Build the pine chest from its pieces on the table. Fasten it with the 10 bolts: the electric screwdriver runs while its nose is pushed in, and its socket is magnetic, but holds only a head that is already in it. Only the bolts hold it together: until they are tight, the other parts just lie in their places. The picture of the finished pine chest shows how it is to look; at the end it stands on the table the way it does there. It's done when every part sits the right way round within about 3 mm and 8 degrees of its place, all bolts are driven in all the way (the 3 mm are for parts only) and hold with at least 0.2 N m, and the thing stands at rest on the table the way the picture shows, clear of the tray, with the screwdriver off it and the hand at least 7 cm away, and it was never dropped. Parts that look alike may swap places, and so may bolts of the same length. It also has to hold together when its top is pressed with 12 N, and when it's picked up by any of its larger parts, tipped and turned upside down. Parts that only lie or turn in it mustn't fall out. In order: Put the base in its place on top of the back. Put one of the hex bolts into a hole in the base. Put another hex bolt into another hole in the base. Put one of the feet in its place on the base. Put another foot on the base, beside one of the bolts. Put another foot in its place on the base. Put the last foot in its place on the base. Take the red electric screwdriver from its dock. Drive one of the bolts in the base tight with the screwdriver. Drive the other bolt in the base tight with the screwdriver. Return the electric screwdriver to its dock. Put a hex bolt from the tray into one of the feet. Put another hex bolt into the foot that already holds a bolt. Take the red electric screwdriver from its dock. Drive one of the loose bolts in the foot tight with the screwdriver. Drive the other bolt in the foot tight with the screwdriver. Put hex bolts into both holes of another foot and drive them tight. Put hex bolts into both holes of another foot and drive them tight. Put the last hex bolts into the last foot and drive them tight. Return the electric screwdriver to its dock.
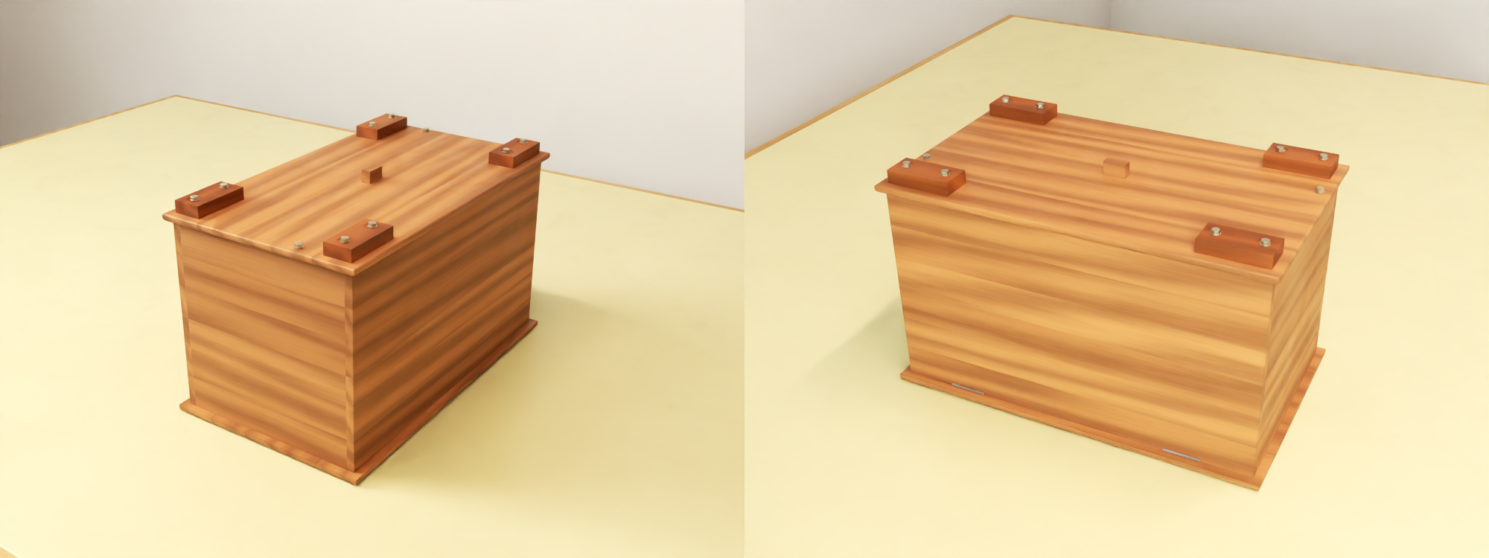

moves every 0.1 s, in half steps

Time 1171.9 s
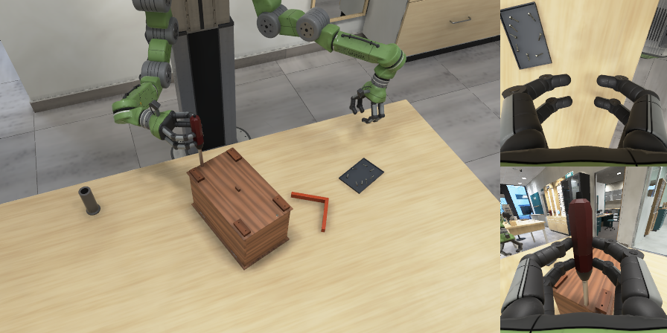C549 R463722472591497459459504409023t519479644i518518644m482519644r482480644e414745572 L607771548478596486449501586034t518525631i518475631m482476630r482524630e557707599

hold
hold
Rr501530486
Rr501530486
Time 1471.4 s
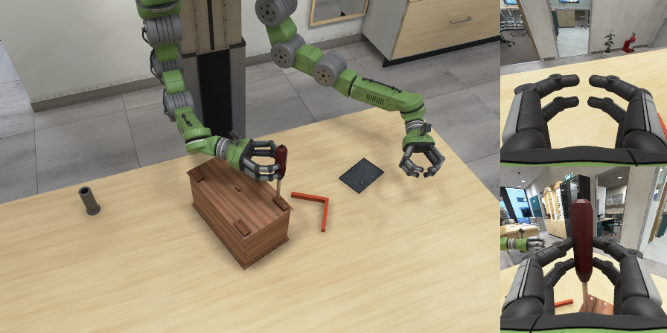C549 R523717439591494460460503408022t519480645i518518645m482519645r482480645e441748532 L636748459501525403400501499012t518514630i518487630m482486630r482514631e571728562

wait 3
R498502502
R498504502
R498506502
R498508502
R498508500
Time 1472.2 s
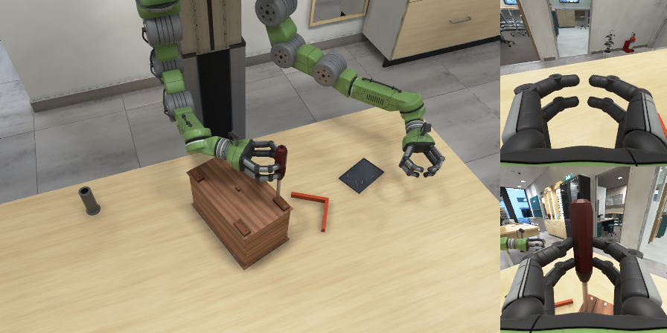C549 R523717439591493460460502408022t519480645i518518645m482519645r482480645e441748532 L636748459501524403400501499012t518514630i518487630m482486630r482514631e571728562

R498510500
hold
R498510502
R498508502
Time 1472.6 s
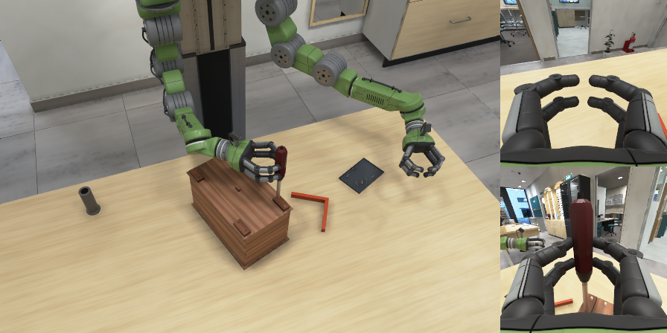C549 R523718439591493460460503408022t519480645i518518645m482519645r482480645e441749533 L636748459501524403400501499012t518514630i518487630m482486630r482514631e571728562

R498510502
R498510500
R498510500
R498510500
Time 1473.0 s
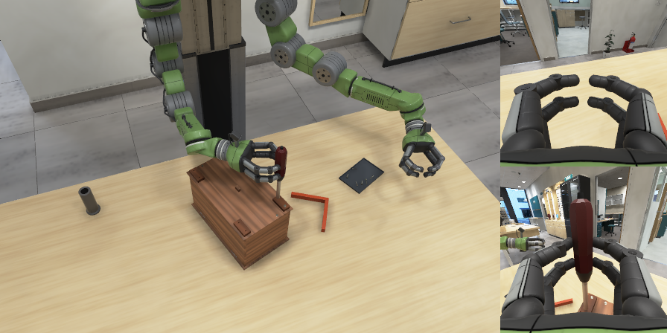C549 R523718439591493460460502408022t519480645i518518645m482519645r482480645e440749533 L636747459501524403400501499012t518514630i518487630m482486630r482514631e571728562

R498512500
hold
hold
hold
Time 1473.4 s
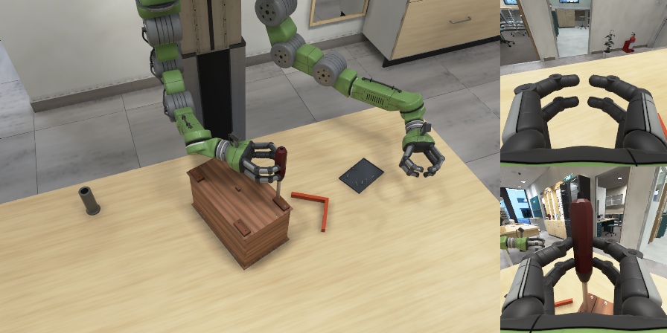C549 R523719439591493460460502408022t519480645i518518645m482519645r482480645e440749533 L636747459501524403400501499012t518514630i518487630m482486630r482514631e571728562

hold
hold
hold
hold
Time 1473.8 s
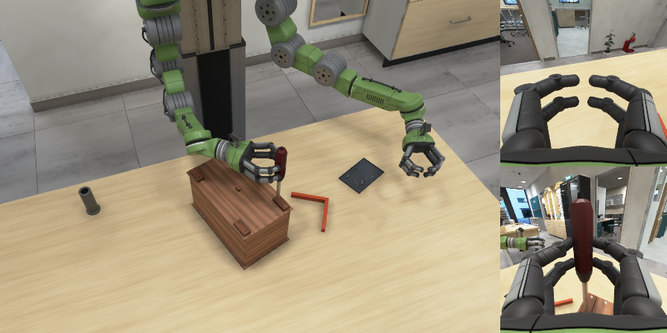C549 R523719439591493460460503408022t519480645i518518645m482519645r482480645e440749533 L636748459501524403400501499012t518514630i518487630m482486630r482514631e571728562

hold
hold
hold
hold
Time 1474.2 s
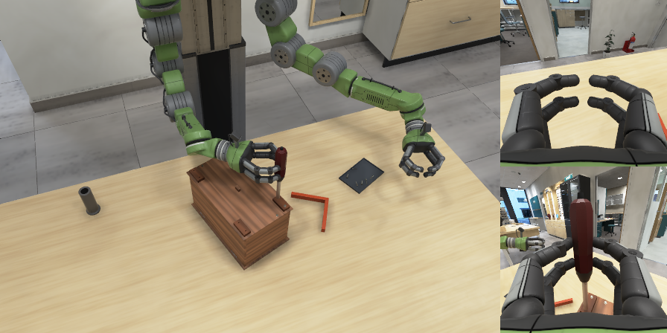C549 R523719439591493460460503408022t519480645i518518645m482519645r482480645e440749533 L636748459501524403400501499012t518514630i518487630m482486630r482514631e571728562

hold
hold
hold
hold
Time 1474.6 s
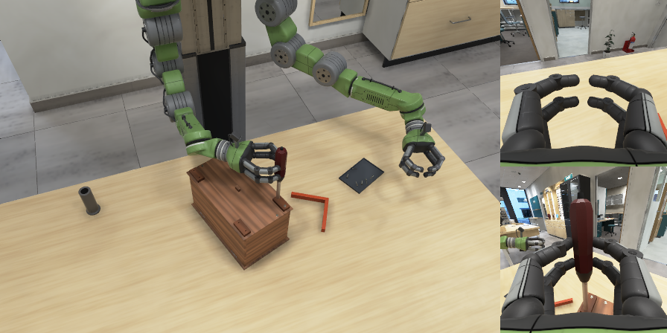C549 R523719439591493460460503408022t519480645i518518645m482519645r482480645e440749533 L636748459501524403400501499012t518514630i518487630m482486630r482514631e571728562

hold
hold
hold
hold
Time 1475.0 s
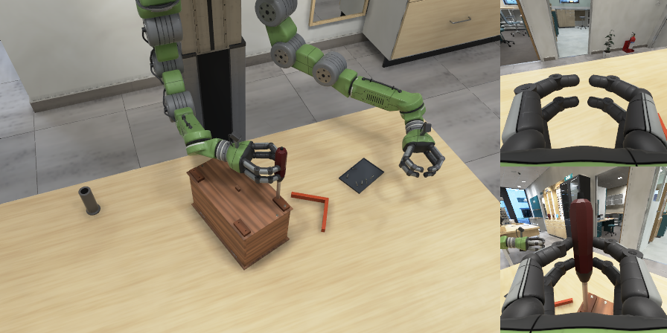C549 R523719439591493460460503408022t519480645i518518645m482519645r482480645e440749533 L636748459501524403400501499012t518514630i518487630m482486630r482514631e571728562

hold
hold
hold
hold
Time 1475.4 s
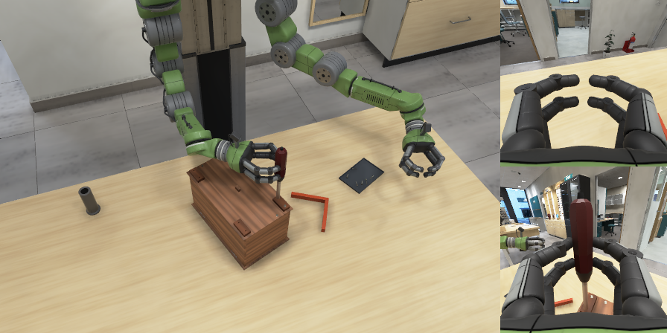C549 R523719439591493460460503408022t519480645i518518645m482519645r482480645e440749533 L636748459501524403400501499012t518514630i518487630m482486630r482514631e571728562

hold
hold
hold
hold
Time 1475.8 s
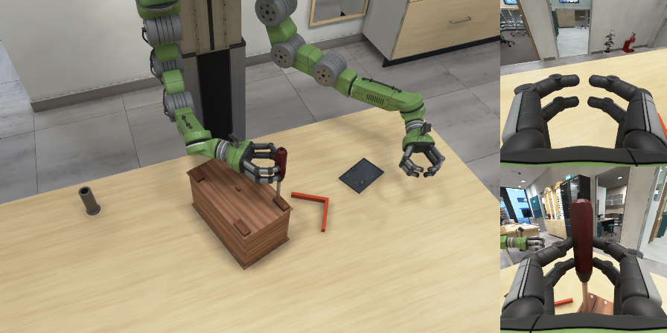C549 R523719439591493460460503408022t519480645i518518645m482519645r482480645e440749533 L636748459501524403400501499012t518514630i518487630m482486630r482514631e571728562

hold
hold
hold
hold
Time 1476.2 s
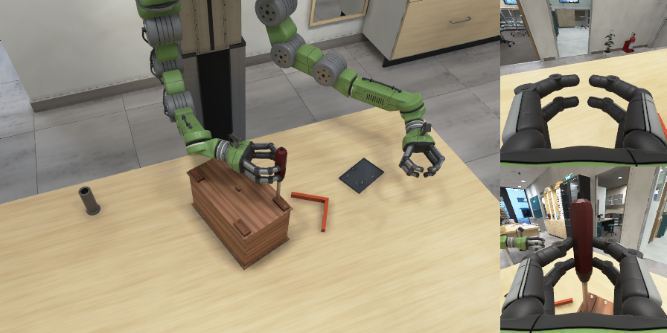C549 R523719439591493460460503408022t519480645i518518645m482519645r482480645e440749533 L636748459501524403400501499012t518514630i518487630m482486630r482514631e571728562

hold
hold
hold
hold
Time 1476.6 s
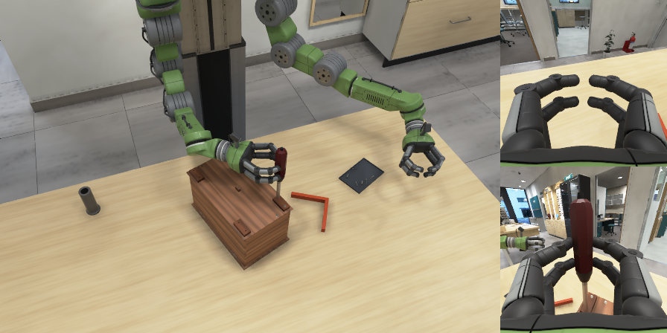C549 R523719439591493460460503408022t519480645i518518645m482519645r482480645e440749533 L636748459501524403400501499012t518514630i518487630m482486630r482514631e571728562

hold
hold
hold
hold
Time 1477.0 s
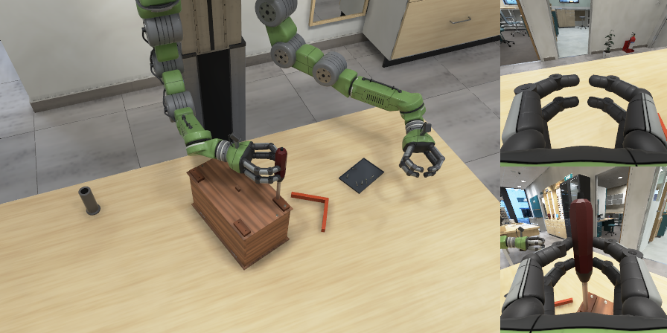C549 R523719439591493460460503408022t519480645i518518645m482519645r482480645e440749533 L636748459501524403400501499012t518514630i518487630m482486630r482514631e571728562

hold
hold
hold
hold
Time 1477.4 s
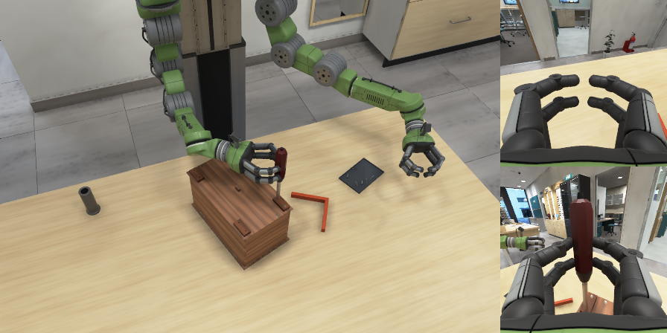C549 R523719439591493460460503408022t519480645i518518645m482519645r482480645e440749533 L636748459501524403400501499012t518514630i518487630m482486630r482514631e571728562

hold
hold
hold
hold
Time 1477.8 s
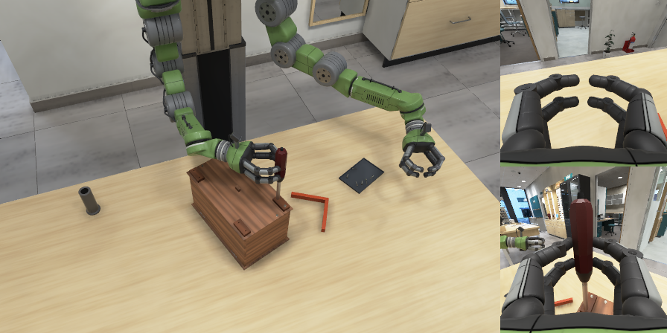C549 R523719439591493460460503408022t519480645i518518645m482519645r482480645e440749533 L636748459501524403400501499012t518514630i518487630m482486630r482514631e571728562

hold
Rt500521491i500464480m500464480r500533484
hold
Ri500465481m500465481
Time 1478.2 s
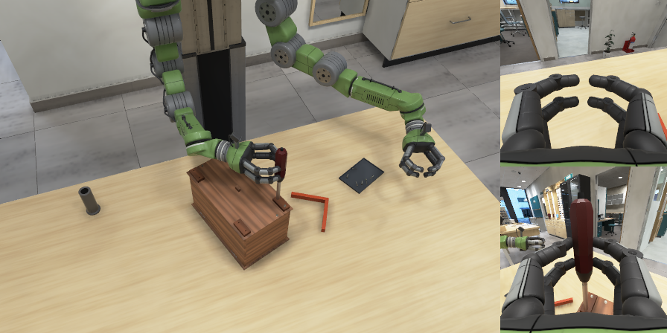C549 R523719439591493460460503408022t519480645i518519645m482519645r482480645e440749533 L636748459501524403400501499012t518514630i518487630m482486630r482514631e571728562

Rt499523490i500466482r500534483
Rm500466482
hold
hold
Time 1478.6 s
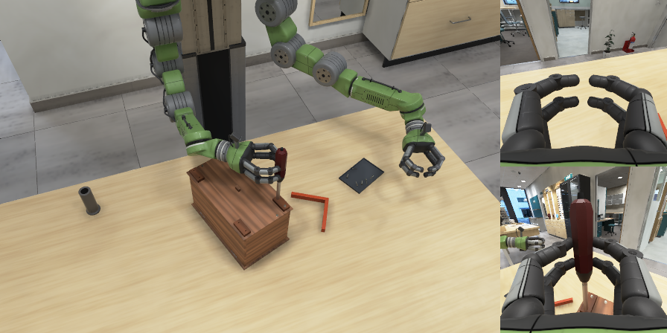C549 R523719439591493460460503408022t518480645i518519645m482519645r482480645e440749533 L636748459501524403400501499012t518514630i518487630m482486630r482514631e571728562

hold
hold
hold
hold
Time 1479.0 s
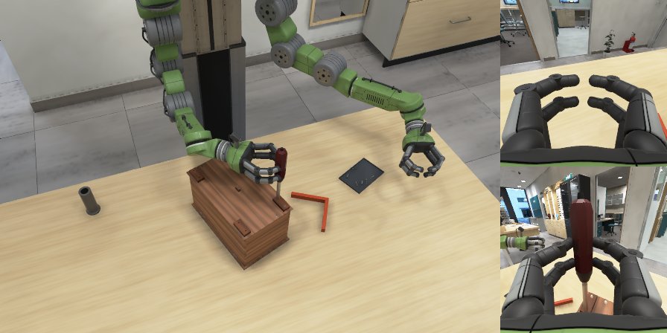C549 R523719439591493460460503408022t518480645i518519645m482519645r482480645e440749533 L636748459501524403400501499012t518514630i518487630m482486630r482514631e571728562

hold
hold
hold
hold
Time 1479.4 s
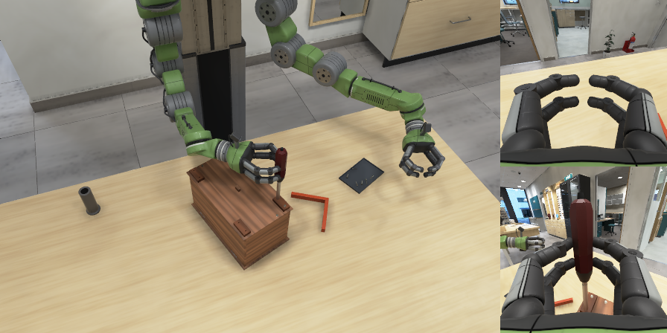C549 R523719439591493460460503408022t518480645i518519645m482519645r482480645e440749533 L636748459501524403400501499012t518514630i518487630m482486630r482514631e571728562

R498506502
R498508502
hold
R498508500
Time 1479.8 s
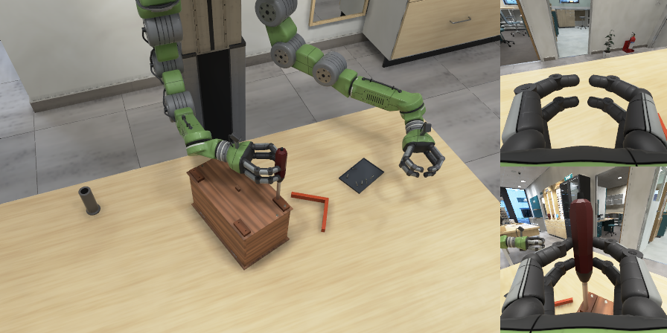C549 R523720439591493460460503408022t518480645i518519645m482519645r482480645e440749533 L636748459501524403400501499012t518514630i518487630m482486630r482514631e571728562

R498510500
hold
hold
R496510499
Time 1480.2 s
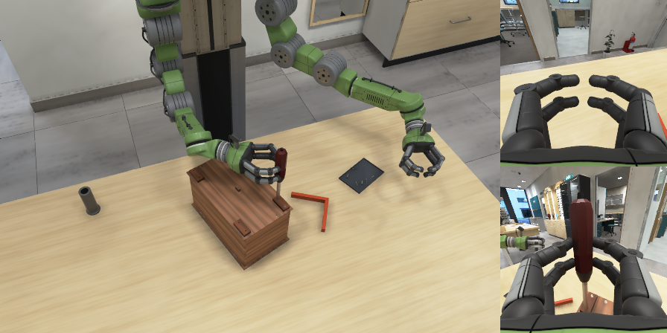C549 R523720439591493460460502408022t518480645i518519645m482519645r482480645e440749533 L636748459501524403400501499012t518514630i518487630m482486630r482514631e571728562

hold
R498512500
hold
hold
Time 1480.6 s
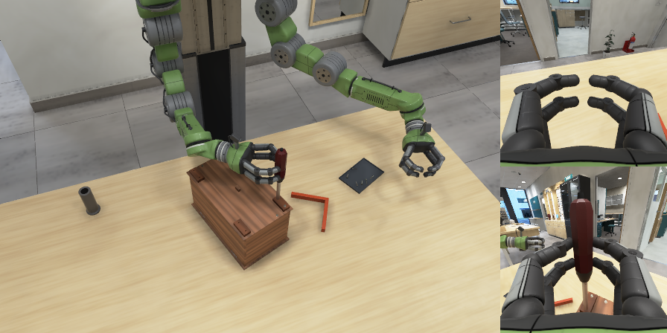C549 R523720439591493460460503408022t518480645i518519645m482519645r482480645e440749533 L636747459501524403400501499012t518514630i518487630m482486630r482514631e571728562

hold
hold
hold
hold
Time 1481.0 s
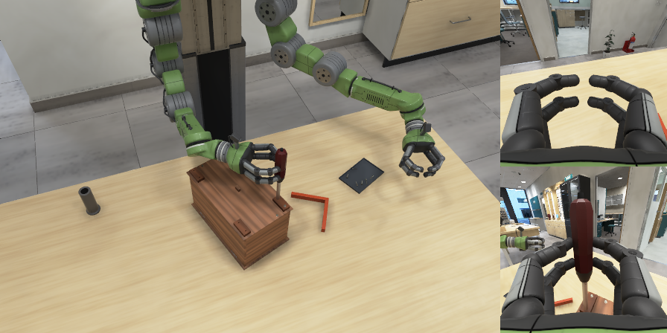C549 R523720439591493460460503408022t518480645i518519645m482519645r482480645e440749533 L636748459501524403400501499012t518514630i518487630m482486630r482514631e571728562

hold
hold
R498514500
hold
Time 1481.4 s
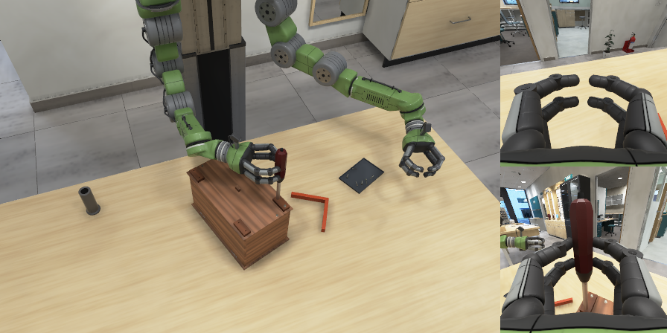C549 R523720439591493460460503408022t518480645i518519645m482519645r482480645e440749533 L636747459501524403400501499012t518514630i518487630m482486630r482514631e571728562

R498512500
hold
hold
hold
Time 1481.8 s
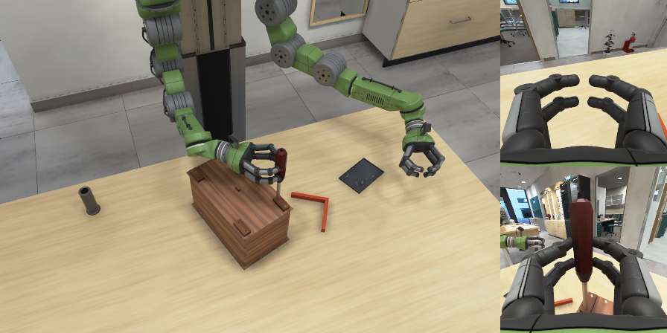C549 R523720439591493460460503408022t518480645i518519645m482519645r482480645e440749533 L636748459501524403400501499012t518514630i518487630m482486630r482514631e571728562

hold
hold
hold
hold
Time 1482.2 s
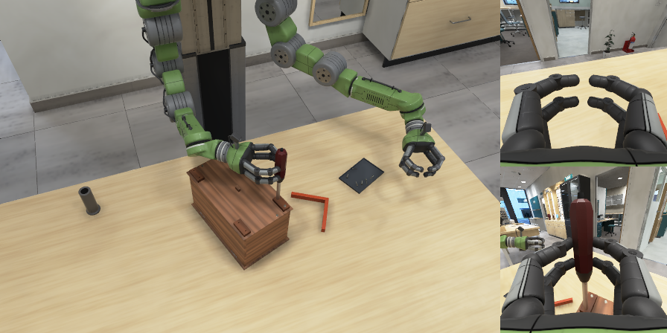C549 R523720439591493460460503408022t518480645i518519645m482519645r482480645e440749533 L636747459501524403400501499012t518514630i518487630m482486630r482514631e571728562

R498514502
hold
R498512500
hold
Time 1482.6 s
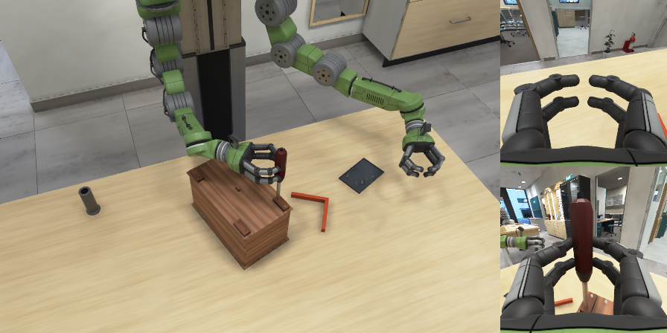C549 R523720439591493460460502408022t518480645i518519645m482519645r482480645e440749533 L636747459501524403400501499012t518514630i518487630m482486630r482514631e571728562

hold
R498514500
hold
hold
